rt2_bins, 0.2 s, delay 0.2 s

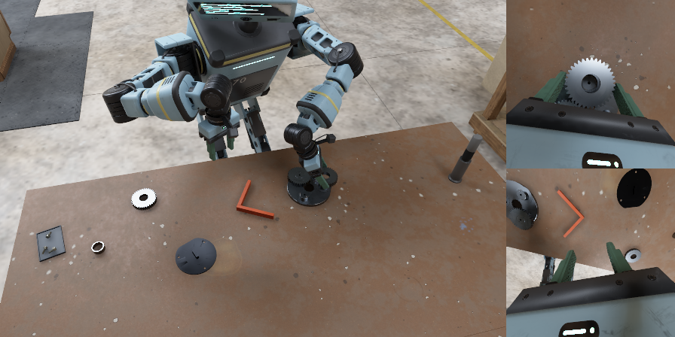R 503 -283 285, 0 0 -100, 26 -97 0, 57. L 580 61 72, 27 43 -86, 85 -52 1, 87. Base. Camera 1276 -578 1078, -61 31 -73, 47 88 -1

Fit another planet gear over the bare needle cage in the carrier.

0 128 128 128 128 128 128 122 128 128 128 128 128 128 80 128 128 128
